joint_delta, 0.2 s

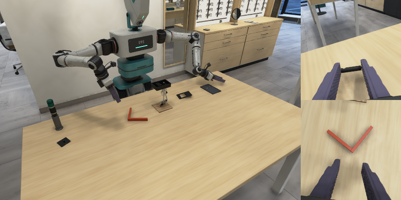R joints 87 81 -81 108 -71 86 -59, 399 -343 190, 3 33 -94, 100 -8 0, 47. L joints 71 75 -120 102 5 -80 -42, 421 636 35, 41 82 -41, 90 -43 4, 43. Torso joints 336. Base. Camera 1342 -708 784, -71 46 -53, 56 83 -3

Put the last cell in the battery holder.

L521519543574548460539498 B500500500
